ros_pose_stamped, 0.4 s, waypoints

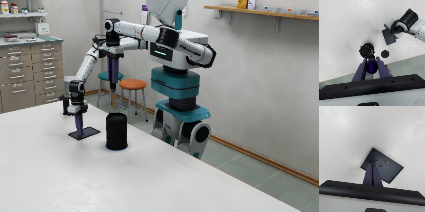R 559 -134 23, -2 4 -100, -79 -61 -1, 2. L 440 22 346, 0 0 -100, 0 -100 0, 35. Base. Camera 1179 1447 805, -55 -76 -35, -82 57 4
right_pose: {position: {x: 0.5589, y: -0.1343, z: 0.0228}, orientation: {x: -0.898, y: 0.439, z: 0.018, w: 0.012}}
right_gripper: {position: 0.0018}
left_pose: {position: {x: 0.4400, y: 0.0220, z: 0.3457}, orientation: {x: 1.000, y: -0.001, z: 0.002, w: 0.002}}
left_gripper: {position: 0.0349}
base: {forward: 0.0000, left: 0.0000, turn_left: 0.000}

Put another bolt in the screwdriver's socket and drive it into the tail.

right_pose: {position: {x: 0.5402, y: -0.1207, z: 0.0593}, orientation: {x: -0.962, y: 0.238, z: 0.053, w: 0.126}}
right_gripper: {position: 0.0000}
left_pose: {position: {x: 0.4396, y: 0.0219, z: 0.3468}, orientation: {x: 1.000, y: -0.002, z: 0.002, w: 0.003}}
left_gripper: {position: 0.0003}
base: {forward: -0.0001, left: 0.0000, turn_left: 0.000}
